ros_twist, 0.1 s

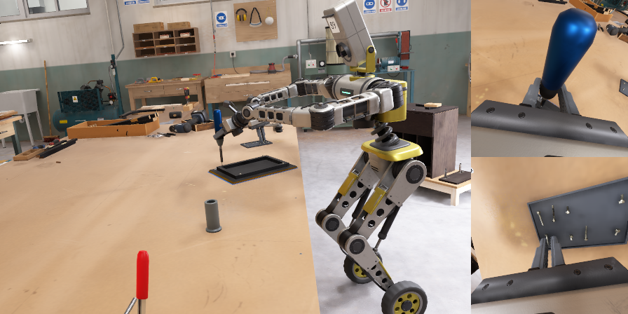R 352 -510 18, -18 -3 -98, 97 18 -18, 8. L 656 -81 158, 54 -66 -52, -78 -63 0, 34. Base. Camera 937 1622 521, -19 -95 -26, -97 22 -8

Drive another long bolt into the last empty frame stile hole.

right_twist: {linear: {x: -0.001, y: 0.001, z: -0.008}, angular: {x: 0.03, y: -0.23, z: 0.00}}
right_gripper: {position: 0.009}
left_twist: {linear: {x: 0.002, y: 0.004, z: -0.001}, angular: {x: 0.00, y: 0.00, z: 0.00}}
left_gripper: {position: 0.024}
cmd_vel: {linear: {x: 0.000, y: 0.000}, angular: {z: 0.00}}
